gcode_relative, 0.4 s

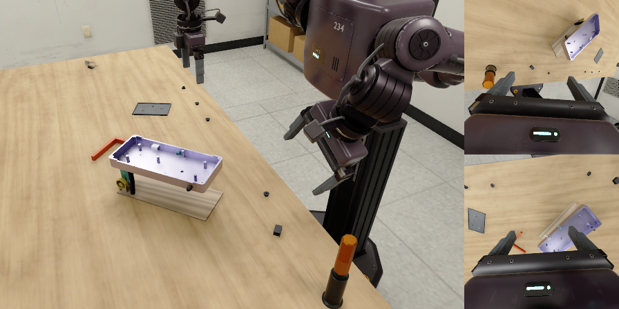R 454 -191 337, 0 0 -100, 0 100 0, 110. L 410 324 357, 18 -46 -87, 4 -88 48, 110. Base. Camera 758 764 782, -33 -73 -60, -91 41 0

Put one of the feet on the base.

T2 G91 G1 X4.3 Y-45.5 Z-29.6 A-7.3 B-5.5 C-8.7 S110.0
